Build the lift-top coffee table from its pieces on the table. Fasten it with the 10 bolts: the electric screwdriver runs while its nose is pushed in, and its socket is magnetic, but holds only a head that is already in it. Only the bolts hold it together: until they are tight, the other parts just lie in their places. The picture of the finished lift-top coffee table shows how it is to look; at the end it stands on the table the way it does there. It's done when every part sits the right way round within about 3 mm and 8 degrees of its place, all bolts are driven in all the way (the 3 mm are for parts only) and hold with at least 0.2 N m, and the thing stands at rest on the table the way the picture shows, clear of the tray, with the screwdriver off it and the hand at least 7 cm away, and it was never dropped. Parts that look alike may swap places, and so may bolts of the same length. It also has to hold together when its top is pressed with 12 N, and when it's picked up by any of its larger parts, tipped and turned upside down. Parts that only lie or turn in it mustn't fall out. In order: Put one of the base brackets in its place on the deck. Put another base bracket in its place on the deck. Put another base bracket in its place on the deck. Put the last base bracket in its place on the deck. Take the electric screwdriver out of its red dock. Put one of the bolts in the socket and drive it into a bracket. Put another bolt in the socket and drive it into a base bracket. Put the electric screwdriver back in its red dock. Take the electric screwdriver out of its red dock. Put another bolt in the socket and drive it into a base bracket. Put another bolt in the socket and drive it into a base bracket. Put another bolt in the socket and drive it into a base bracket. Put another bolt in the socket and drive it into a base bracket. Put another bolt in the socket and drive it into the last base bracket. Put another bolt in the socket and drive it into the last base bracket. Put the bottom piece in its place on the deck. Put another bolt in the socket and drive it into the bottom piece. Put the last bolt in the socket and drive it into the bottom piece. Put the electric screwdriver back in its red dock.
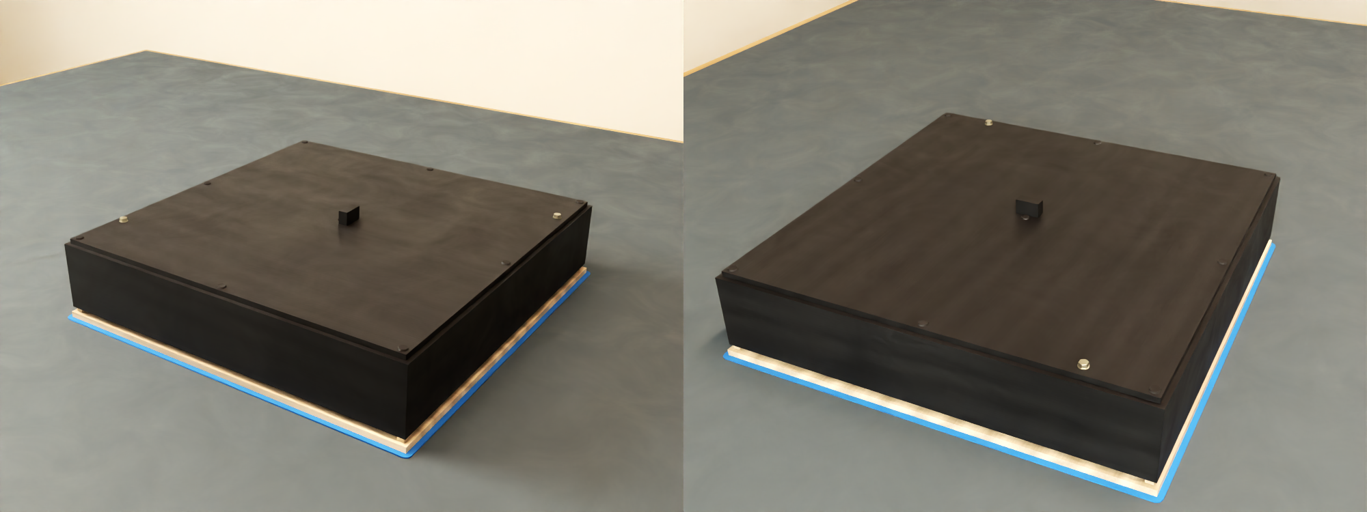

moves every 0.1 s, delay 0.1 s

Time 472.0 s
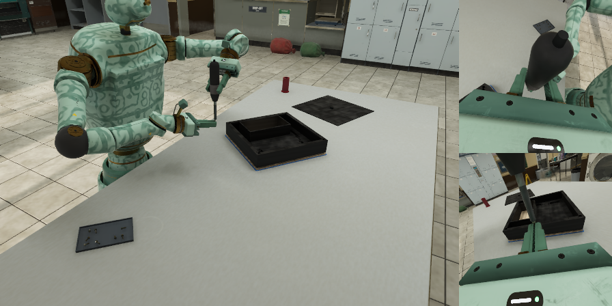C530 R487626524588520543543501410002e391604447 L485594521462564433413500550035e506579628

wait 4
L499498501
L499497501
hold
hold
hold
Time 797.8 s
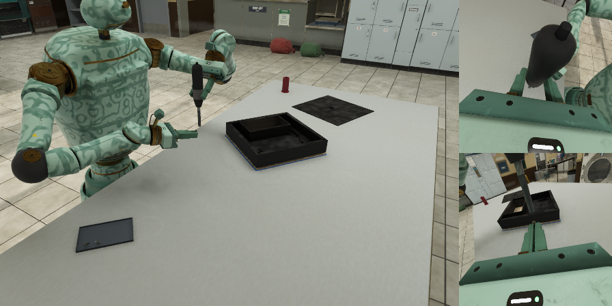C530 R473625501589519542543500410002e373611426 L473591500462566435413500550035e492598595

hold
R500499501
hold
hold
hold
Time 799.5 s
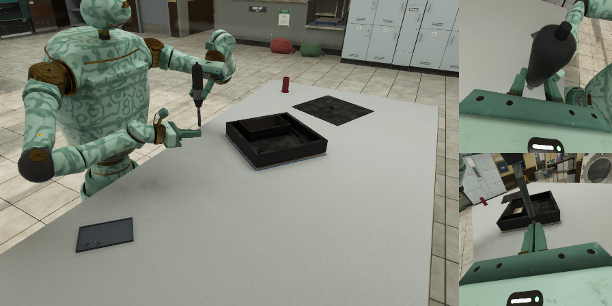C530 R475625502589519542543500410002e376611427 L473592500462565435413500550035e491598595

R499499500 L500504501
L499502500
L499501500
R499499501 L499501500
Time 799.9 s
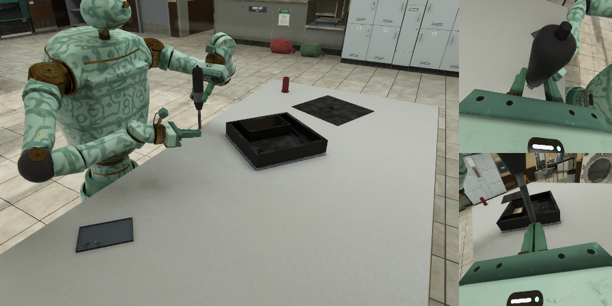C530 R475625502589519542543500410002e376611426 L474594500462565434413500550035e491600595

L500500501
hold
L499499502
L498499501
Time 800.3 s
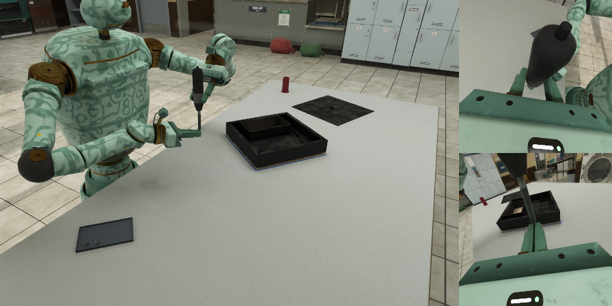C530 R475625502589520542542500409002e376611426 L474594500462565435414500550035e491600595

L499499500
L501499499
L501499500
L500499501
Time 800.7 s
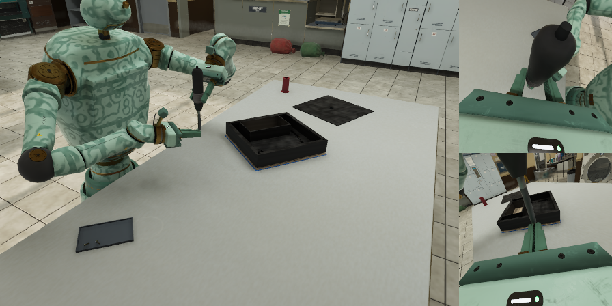C530 R475625502589520542542500409002e376611426 L474594500462565435414500550035e491600595

hold
L499499501
hold
hold
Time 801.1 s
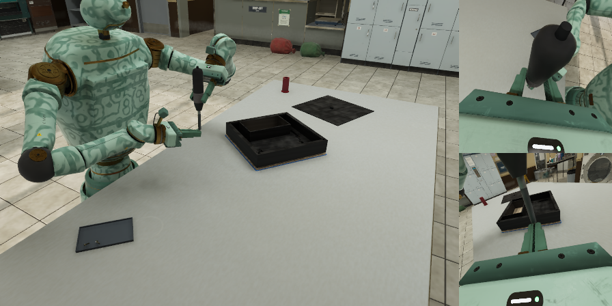C530 R475625502589520542543500410002e376611427 L474594500462565435413500550035e491600596

hold
L500499500500498499500
L500499500500491499500
L501499500499484500500
L501499501499482500500
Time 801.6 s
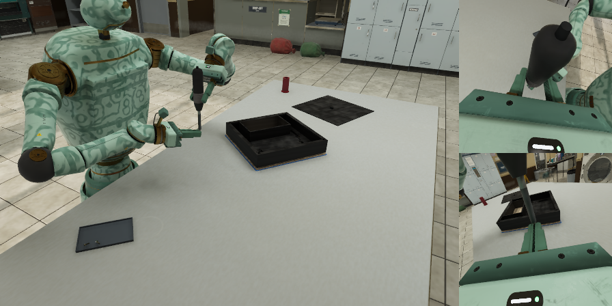C530 R475625502589520542543500410002e376611426 L474594500466566432411500545035e491600597

L500499501500481499500
L500500499500481499500
L500499499500482499500
L501499500500482500500e502496498
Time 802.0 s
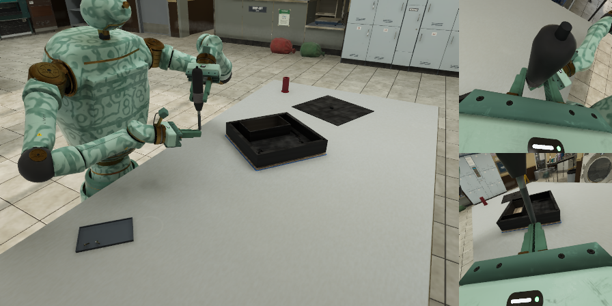C530 R475625502589520542543500410002e376610426 L474595500487565425401500517035e491599600

L502499501499481500500
L501499500499481499500
L500499500500482499500
L500499500500482499500
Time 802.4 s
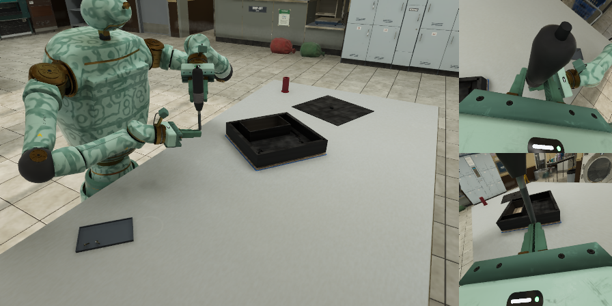C530 R475625502589520542542500409002e376611426 L475594500508565425401499488035e492596599

L501500500500481499500
L501500501500481500500
L500499501500481500500
L500498501499481499500
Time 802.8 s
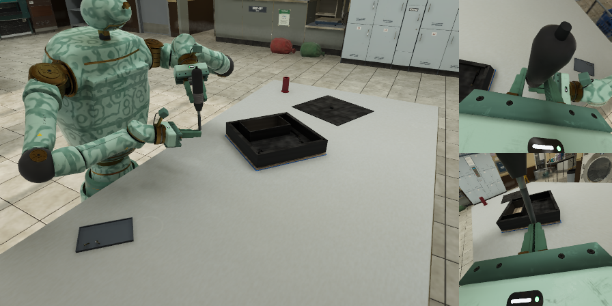C530 R475625502589519542543500409002e376611426 L475595500529566431408500461035e494589594

L499499500500482499500
L501499500500482500500e497479479
L501498501499483500500
L500498501499490499500
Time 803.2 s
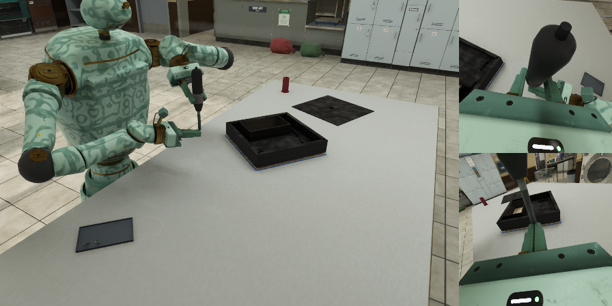C530 R475625502589519542542500409001e376611426 L476595500548566442423500436035e493579585

hold
L500498501500500500500
hold
L499498500
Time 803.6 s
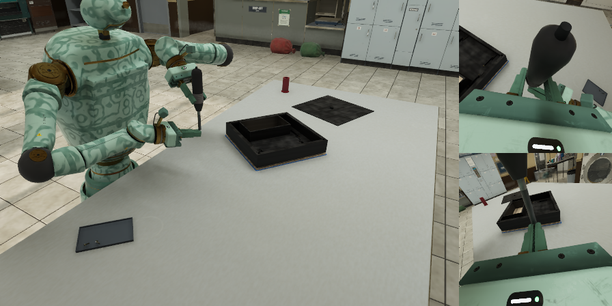C530 R475625502589519542543500410002e376611426 L476595500553566447429500430035e493576583

hold
hold
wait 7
R500499500
hold
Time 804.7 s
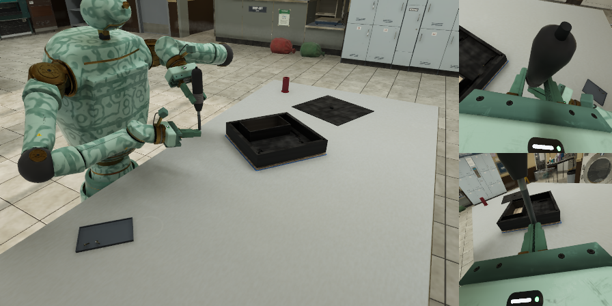C530 R475625502589519542543500410002e376611426 L476595500553566447429500430035e493576583

R499499501500500500514
R499499501500500500510
hold
hold
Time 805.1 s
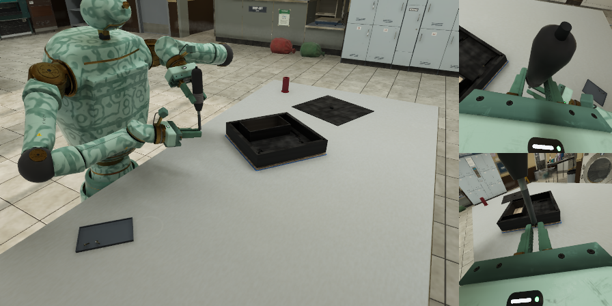C530 R475625502589519542543500410012e376611426 L476595500553566446429500430035e493576583

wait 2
R498500500
R496500499
R492500496
R486501493
R478502490500500501500 L502498503500499499500
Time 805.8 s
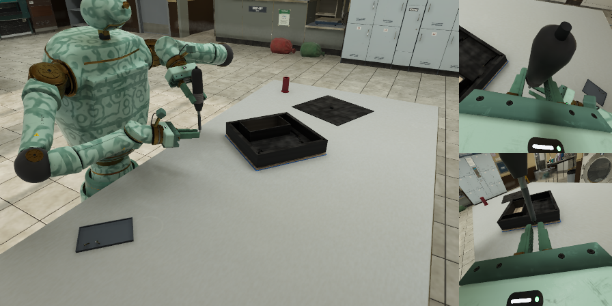C530 R472625501589519542543500410012e374610426 L476595500553566446429500430035e493576583

R473502487501501502500 L506499506
R473503484503504505503 L513501512500498500500
R477503483506508510500 L523502518500496501500
R485503482510512516495 L532503524500495501500
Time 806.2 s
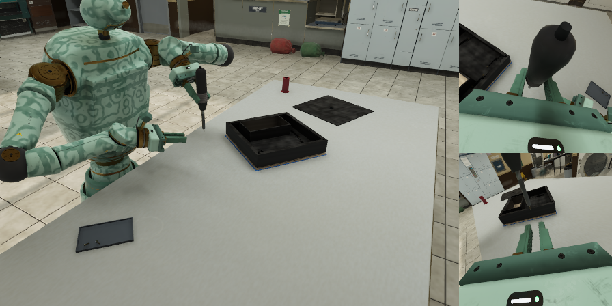C530 R461627494589524538538506408015e362608423 L481595504554566448431500428035e493577586

R492504481514517520500 L539504530500494500500
R497504480516521522500 L542505533501494500500e500518542
R498504480517523523500 L541505534501494500500
R496504481518523523500 L541505533500494500500
